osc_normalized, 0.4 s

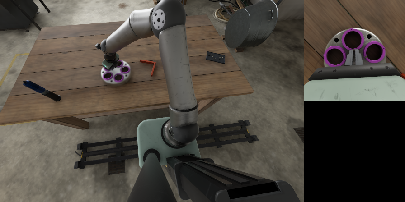R 546 363 53, 26 26 -93, 79 -61 5, 6. Base. Camera -9 142 632, 40 -5 -91, -13 -99 0

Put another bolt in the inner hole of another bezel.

[0.013, -0.005, -0.003, 0.000, 0.000, 0.000, 1.00, 0.000, 0.000, 0.000]
